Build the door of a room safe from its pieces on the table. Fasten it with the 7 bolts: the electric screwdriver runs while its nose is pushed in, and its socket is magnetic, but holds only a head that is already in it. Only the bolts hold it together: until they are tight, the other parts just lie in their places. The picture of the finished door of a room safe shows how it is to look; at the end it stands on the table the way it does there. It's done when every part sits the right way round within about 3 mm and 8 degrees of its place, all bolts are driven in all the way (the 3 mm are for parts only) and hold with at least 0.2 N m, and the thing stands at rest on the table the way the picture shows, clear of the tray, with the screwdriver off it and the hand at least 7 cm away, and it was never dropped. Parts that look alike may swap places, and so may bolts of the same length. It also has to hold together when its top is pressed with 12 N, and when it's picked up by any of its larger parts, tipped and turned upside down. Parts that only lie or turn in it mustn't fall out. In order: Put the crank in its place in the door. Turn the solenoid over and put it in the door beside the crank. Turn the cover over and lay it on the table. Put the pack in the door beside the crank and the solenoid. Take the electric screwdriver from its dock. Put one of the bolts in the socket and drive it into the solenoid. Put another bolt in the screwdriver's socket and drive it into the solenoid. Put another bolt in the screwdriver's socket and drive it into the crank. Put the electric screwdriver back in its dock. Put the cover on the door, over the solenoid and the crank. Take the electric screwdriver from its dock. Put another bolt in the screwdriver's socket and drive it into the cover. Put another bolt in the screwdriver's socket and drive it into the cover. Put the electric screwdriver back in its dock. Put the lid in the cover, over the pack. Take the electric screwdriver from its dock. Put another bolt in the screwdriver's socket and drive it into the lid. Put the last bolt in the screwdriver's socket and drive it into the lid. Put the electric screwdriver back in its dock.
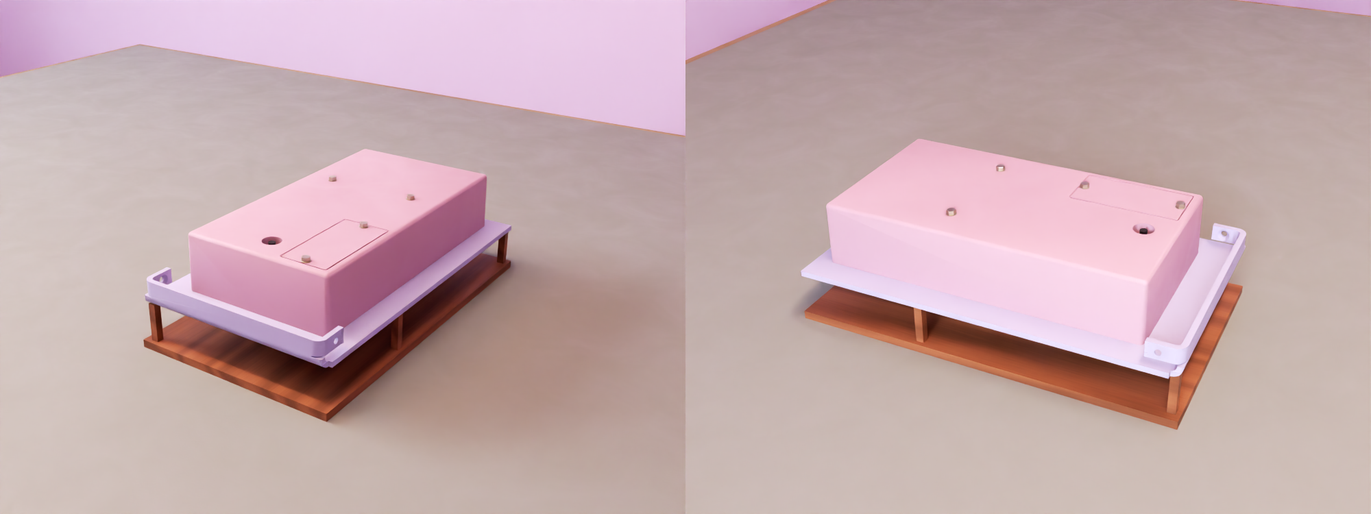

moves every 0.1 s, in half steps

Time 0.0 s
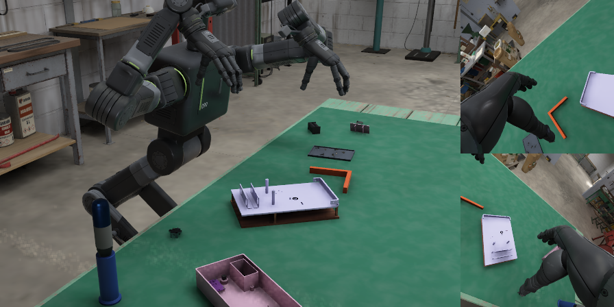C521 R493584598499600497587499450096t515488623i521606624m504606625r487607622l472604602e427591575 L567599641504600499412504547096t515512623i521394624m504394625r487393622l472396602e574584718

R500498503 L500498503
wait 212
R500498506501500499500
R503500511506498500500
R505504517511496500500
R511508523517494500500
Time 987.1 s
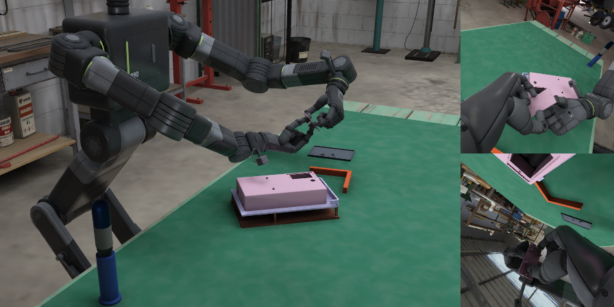C521 R556627638573437526554577533015t515526624i515567625m507545563r490543556l478542551e464597572 L559626640427563475459489591018t517477607i517431609m507457574r490459566l479461559e523607714

R499496499 L496500498501502499500m500500497r500500497
Lt501495499i501504499m500500497r500500497l500500497
Lm500500497r500500497
Lm500500497l500499498
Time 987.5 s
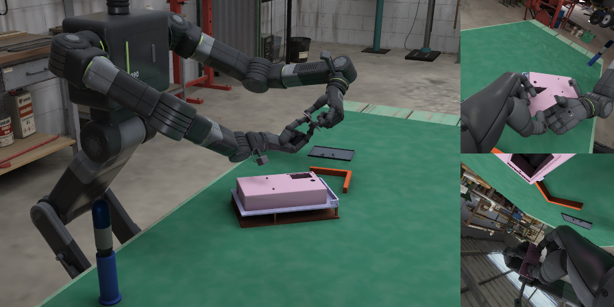C521 R556627638573437526554577533015t514526624i515567625m507545563r490543556l478542551e464597572 L559626640427564476460488591018t517477607i518432607m507457571r490459563l479461556e523607714

Lt500496498i500504499r500499498
Lm500499498l500499499
hold
Rt501513497 Li501505498r500500499l500500499
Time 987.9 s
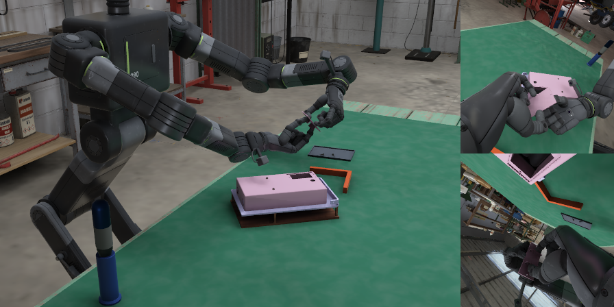C521 R556627638573437526554577533015t514526624i515567625m507545563r490543556l478542551e464597572 L559626640427564476460488591018t517477607i517431608m507456568r490459561l479459555e523607714

Lt500496498i501506498m500500498r500500498
Lt500495498i501507498l500500498
Lt500494498m500500497r500499498
Li501508497r499499498l500499498
Lm500499498r499499498
Lm500499498r500499498l500499498
Lr500499498
hold
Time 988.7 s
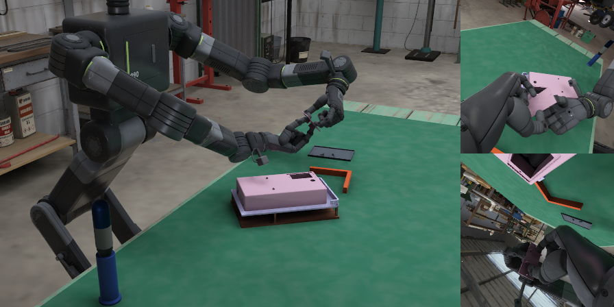C521 R556627638573437526554577533015t514526624i515567625m507545563r490543556l478542551e464597572 L559626640427564476460488591019t517477607i517431608m507455563r490457556l478458551e523607714

hold
Lt500496499i501504499
Lt500499500i500501500
Lt500501500i500499500
Lt500502500i500498500
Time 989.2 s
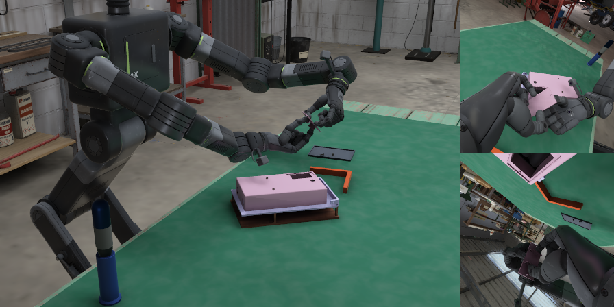C521 R556627638573437526554577533015t514526624i515567625m507545563r490543556l478542551e464597572 L559626640427564476460488591019t517477607i517431608m507455563r490457556l478458551e523607714

Lt500503500i500497500
Lt499504500i499497500
Lt499505500i499494500m500501504r500500503l500501501
L497496500t499503500m500502507r500501504l501502505
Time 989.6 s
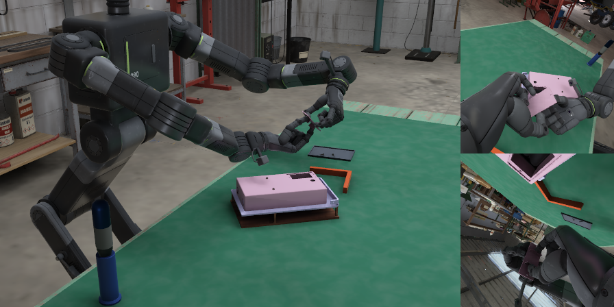C521 R556627638573437526554577533015t514526624i515567625m507545563r490543556l478542551e464597572 L559626640427564476460488591026t516482607i516426608m507456565r490457557l478459551e523607714

Li500497500m500502508r500502507l500501504
Lm500500506l500501503
Lm500500504r500500503l500500502
Rt502514497 Lr500500502
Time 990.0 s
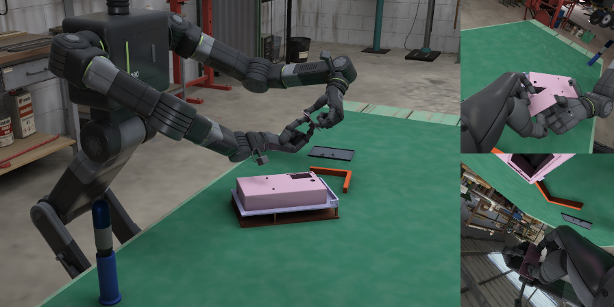C521 R556627638573437526554577533015t514526624i515567625m507545563r490543556l478542551e464597572 L559626640427564476460488591027t516483607i516424608m507457573r490459563l478460556e523607714

Lm500500502r500500502l500500502
hold
Ll500500502
Lr500501501
hold
Rt501514496 L494498500l501500501
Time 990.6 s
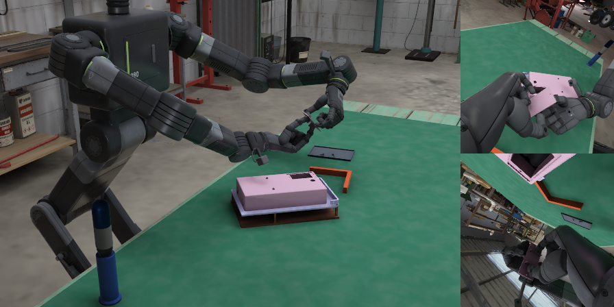C521 R556627638573437526554577533015t515526624i515567625m507545563r490543556l478542551e464597572 L559626640427564476460488591027t516483607i516424608m507457574r490460566l478460558e523607714

L493498498l501501501
hold
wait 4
Lt500498500i500502500
Lt501492500i501508500
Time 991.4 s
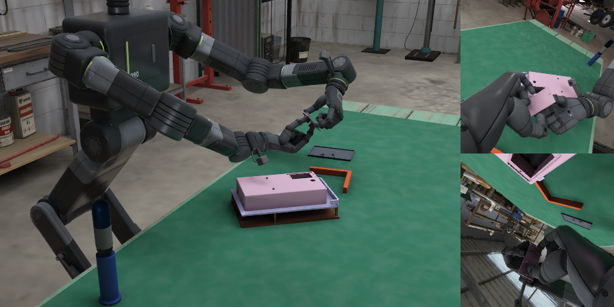C521 R556627638573437526554577533015t515526624i515567625m507545563r490543556l478542551e464597572 L559626640427564476460488591026t516482607i516425608m507457574r490460566l479461559e522607714

Lt501488500i501512500
Li501512500
Lt500498500i500501499
Lt500502498i501502497m500500499r500500499l500500499
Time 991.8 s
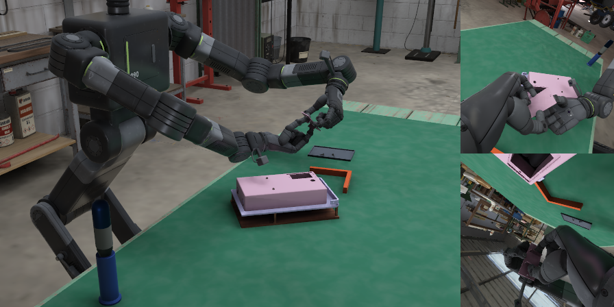C521 R556627638573437526554577533015t514526624i515567625m507545563r490543556l478542551e464597572 L559626640427564476460488591018t517477608i517431609m507457574r490460566l479461559e522607714

Lt500498497i501505496m500500497r500500497l500500497
Lt500497497i501506497l501500497
Lm500500497r500500497
Lt500493498i501508499m500500497r500500497l501499498
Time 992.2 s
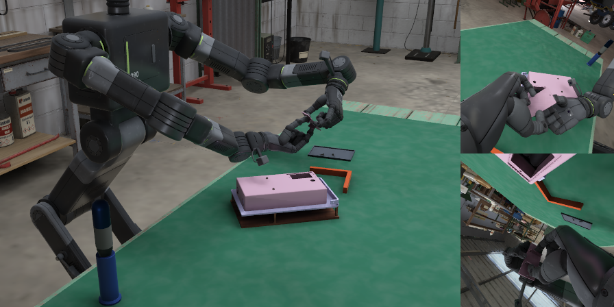C521 R556627638573437526554577533015t514526624i515567625m507545563r490543556l478542551e464597572 L559626640427564476460488591018t517477607i517432607m507456571r490460563l479461556e522607714

Lm500500497l500500498
Lm500500497r500500497l500500498
Lm500500497r500500497l500500498
Lm500500497l500499498
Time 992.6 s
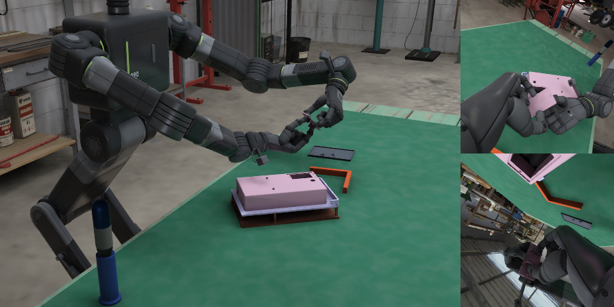C521 R556627638573437526554577533015t514526624i515567625m507545563r490543556l478542551e464597572 L559626640427564476460488591018t517477607i517432608m507456567r490460560l479461554e522607714

Lm500500497r500499498l500499498
Lm500500497r500499498
Lm500499498l500499499
Lm500499498r500499499l500499499
Lm500499499
Lr499499499l500499499
Lr499499499
hold
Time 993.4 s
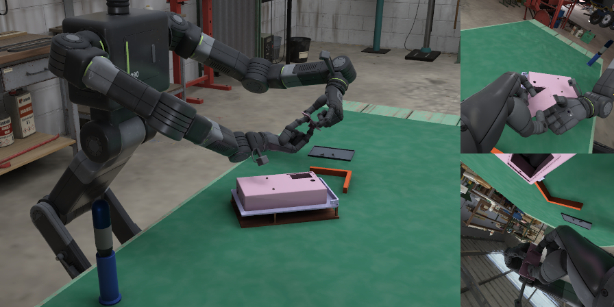C521 R556627638573437526554577533015t514526624i515567625m507545563r490543556l478542551e464597572 L559626640427564476460488591018t517477607i517432608m507455563r490457556l478458551e522607714

Lr500498499
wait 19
Rt501513497
hold
hold
hold
hold
hold
hold
hold
hold
Lt500494497
hold
hold
hold
hold
hold
hold
hold
hold
hold
hold
hold
hold
hold
Li501507498
hold
hold
hold
hold
hold
hold
hold
hold
hold
hold
hold
hold
hold
hold
hold
Lt500495497i501506498
Lt500498499i500502499
Lt500501500i500499500
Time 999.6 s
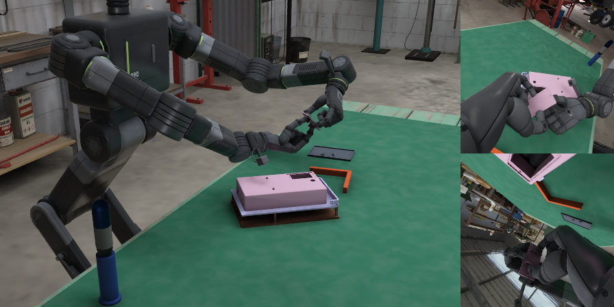C521 R556627638573437526554577533015t514526624i515567625m507545563r490543556l478542551e464597572 L559626640427564476460488591018t517477607i517432608m507455563r490457556l478458551e522607714

Lt500502500i500499500
Lt500503500i500499500
Lt500503500i500498500
Lt499505500i499494500m500500501r500501501l500500501
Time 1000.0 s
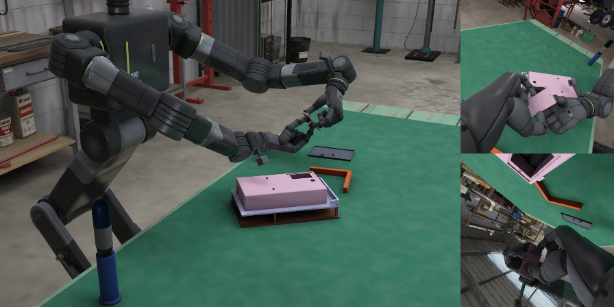C521 R556627638573437526554577533015t514526624i515567625m507545563r490543556l478542551e464597572 L559626640427564476460488591021t517479607i517430608m507455563r490457556l478458551e522607714

Lt499503499i499494499m500501505r500502504l500502504
Rt502514497 Lt499501499m500502507l500501503
Lt500499500i500499500m500502508r500502506l500501504
Li500501500m500500506r500501504
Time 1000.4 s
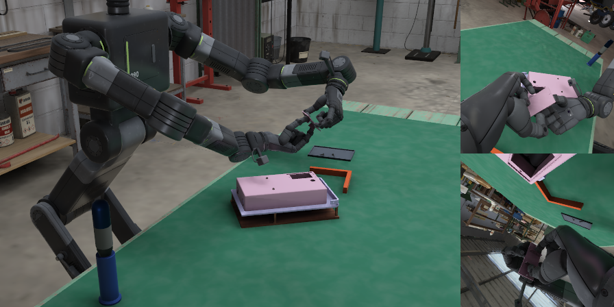C521 R556627638573437526554577533015t515526624i515567625m507545563r490543556l478542551e464597572 L559626639427564476460488591026t516482606i516424607m507457570r490459560l478459554e522607714

Lm500499504l501502504
Lr500500502
Lr500500502l501501503
Lr500500502
L497498500497496500500r500500502
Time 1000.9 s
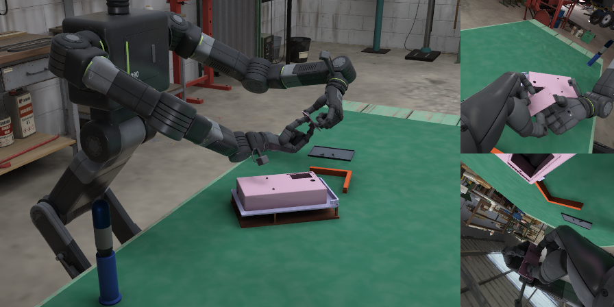C521 R556627638573437526554577533015t515526624i515567625m507545563r490543556l478542551e464597572 L559626640427564476460488591026t516481607i516425608m507456574r490460564l479461558e522607714

L497498500494492497500l500500501
L496498501493488496500m500500501
L496498501492488494500
L494498500490488496500
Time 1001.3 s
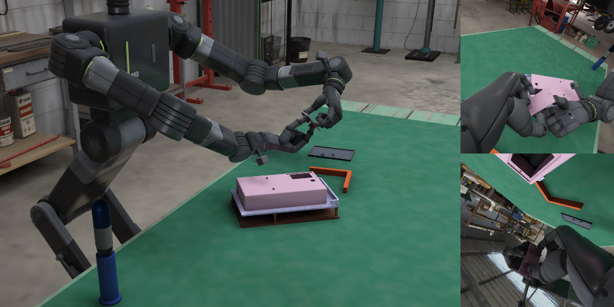C521 R556627638573437526554577533015t515526624i515567625m507545563r490543556l478542551e464597572 L559626639430565468454493588025t516481607i516425608m507456574r490460566l479461560e520610718

L496498501490490496500
L494498500494494497500
hold
hold
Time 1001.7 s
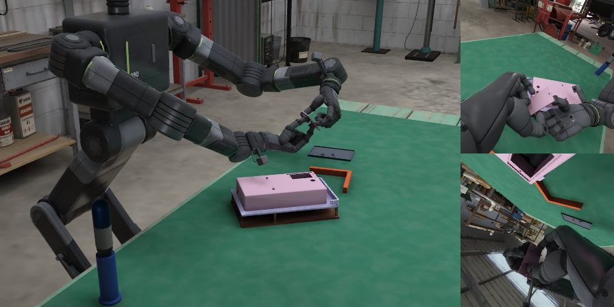C521 R556627638573437526554577533015t515526624i515567625m507545563r490543556l478542551e464597572 L558626639433564462449498586025t516481607i516425608m507456574r490460566l479461560e518612721

Rt501514497
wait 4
Lt501496499i501504500
Lt501491499i501509500
Lt501489499i501512500
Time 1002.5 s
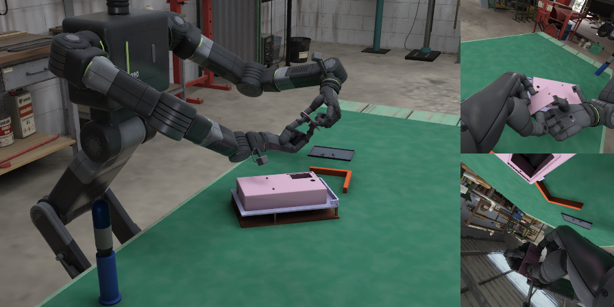C521 R556627638573437526554577533015t515526624i515567625m507545563r490543556l478542551e464597572 L558626639433564462450498586023t516479607i517427608m507456574r490460566l479461560e518612721

Li500502500
Lt499503500i500501499m500500499
Lt500502499i501503497m500500497r500500498l500500498
Lt500503499i501505497r500500497l501500497
